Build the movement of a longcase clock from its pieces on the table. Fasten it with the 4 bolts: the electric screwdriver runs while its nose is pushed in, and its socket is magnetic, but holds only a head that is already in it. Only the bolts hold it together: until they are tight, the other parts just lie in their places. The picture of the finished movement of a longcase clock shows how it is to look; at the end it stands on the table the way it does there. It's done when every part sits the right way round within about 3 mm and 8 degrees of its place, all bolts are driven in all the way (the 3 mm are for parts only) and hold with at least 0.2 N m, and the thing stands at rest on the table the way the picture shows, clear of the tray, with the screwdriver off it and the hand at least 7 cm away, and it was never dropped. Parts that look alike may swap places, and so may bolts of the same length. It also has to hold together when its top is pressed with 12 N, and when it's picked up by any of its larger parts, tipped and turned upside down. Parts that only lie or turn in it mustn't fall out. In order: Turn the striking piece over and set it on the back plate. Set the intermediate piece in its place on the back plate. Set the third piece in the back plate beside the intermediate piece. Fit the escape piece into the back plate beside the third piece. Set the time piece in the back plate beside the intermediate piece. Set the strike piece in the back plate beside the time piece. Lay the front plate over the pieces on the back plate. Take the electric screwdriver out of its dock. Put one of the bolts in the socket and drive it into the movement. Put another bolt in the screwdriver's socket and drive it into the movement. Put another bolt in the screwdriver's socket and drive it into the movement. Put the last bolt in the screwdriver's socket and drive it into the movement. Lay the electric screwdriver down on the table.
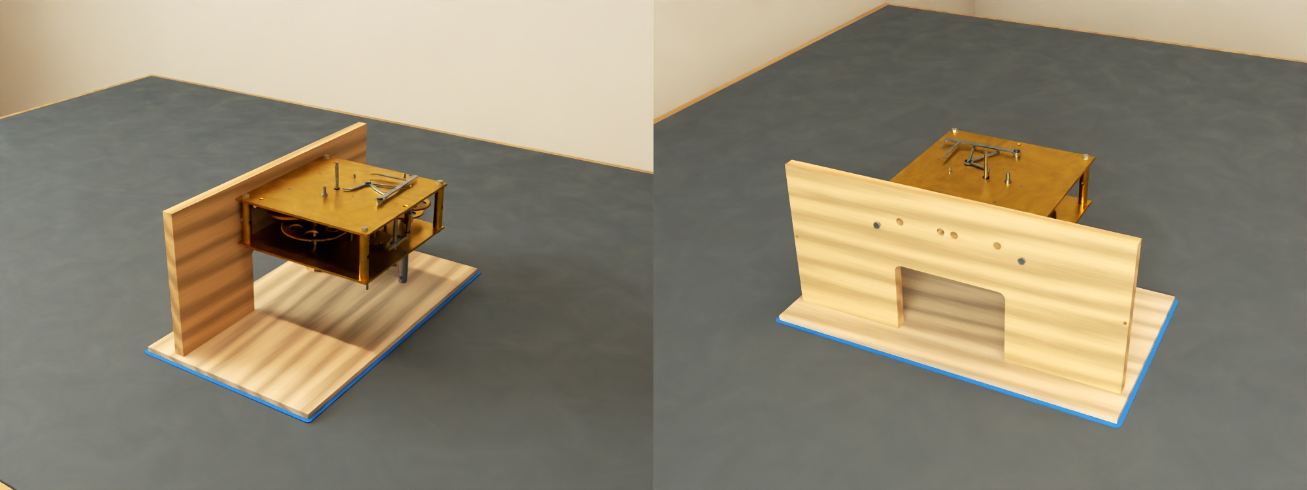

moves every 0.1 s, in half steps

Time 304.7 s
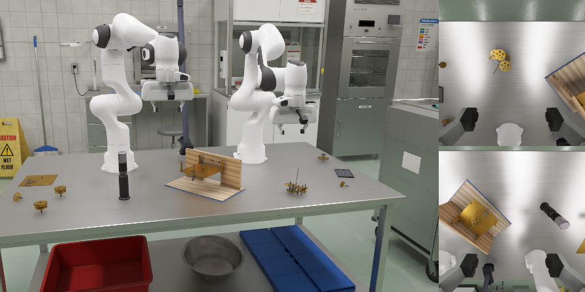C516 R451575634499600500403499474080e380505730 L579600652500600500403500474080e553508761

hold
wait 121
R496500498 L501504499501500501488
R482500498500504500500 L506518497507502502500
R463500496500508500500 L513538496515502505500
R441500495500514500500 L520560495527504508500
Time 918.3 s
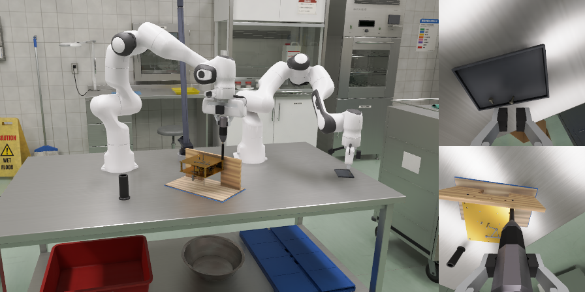C516 R507597674498600499589501454032e401511717 L668662730500600500535500594010e613546811

hold
hold
R499502499 L500508500500498500500
R499490499 L500516500500494500500
R500474500 L500522500500492500500e510516502
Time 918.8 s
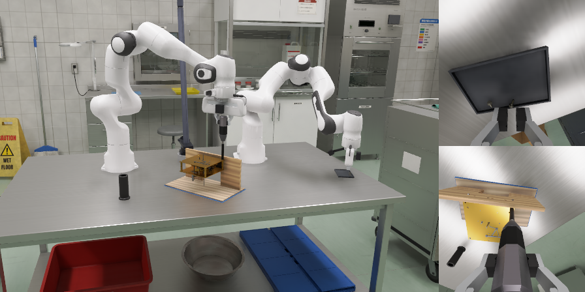C516 R507596674499600499589501454032e400511718 L668664730500600500532500595010e613547811

R500458500 L501522499500492500500
R501450501 L501522501
R501460499 L500516500
R500478500
R500490500 L499502499499500499500
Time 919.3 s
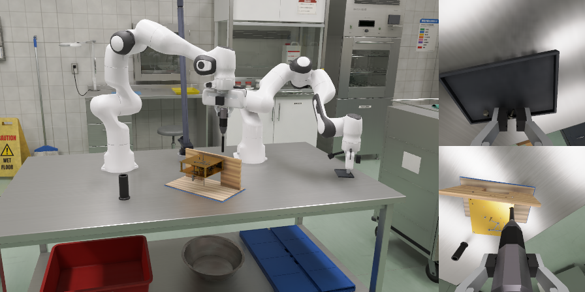C516 R507587674499600499589501454032e399510720 L668668730500600500530500595010e615550811

hold
hold
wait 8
L501502501
L501504501
hold
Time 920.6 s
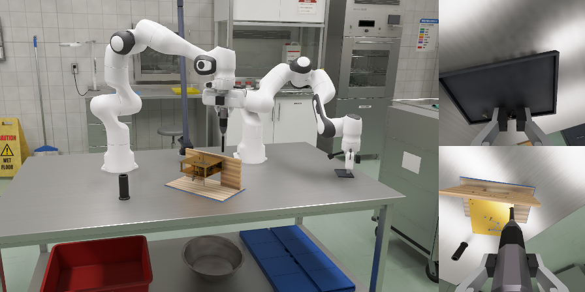C516 R507587674499600499589501454032e399510720 L668668730501600500529500596010e615550811

L500502500
hold
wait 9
L499502501
L498502504
L498502504
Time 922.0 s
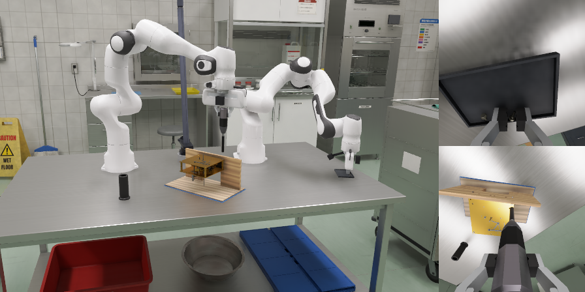C516 R507587674499600499589501454032e399510720 L668669730501600500530500596010e615550811

hold
hold
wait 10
L500502500
hold
hold
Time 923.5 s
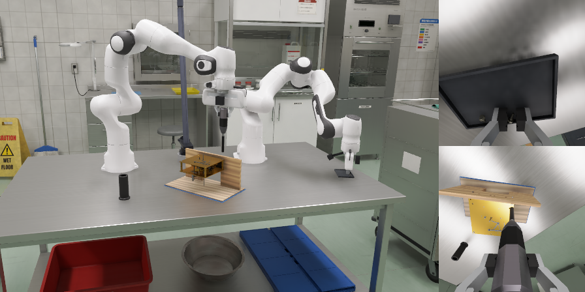C516 R507587674499600499589501454032e399510720 L668669730501600500530500596010e615551811

L500500500
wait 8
L500500500500500500497
hold
L500500500500500500497
hold
hold
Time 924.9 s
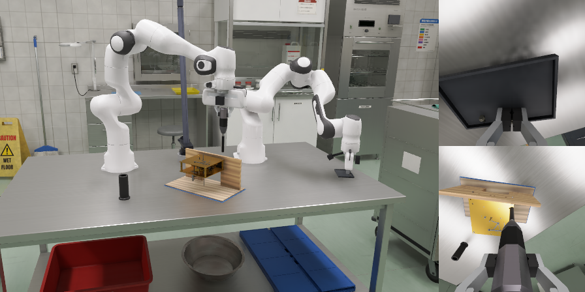C516 R507587674499600499589501454032e399510720 L668669730501600500530500596002e615551811

hold
hold
L500500500500500500505
hold
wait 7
L500496500500500500490
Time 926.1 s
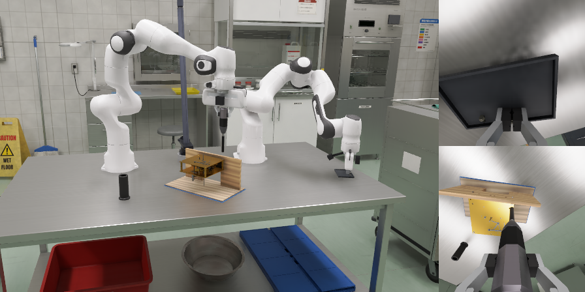C516 R507587674499600499589501454032e399510720 L668669731501600500530500596002e615551811

L500484500
L500470500
L500464500
L500468500
L500480500
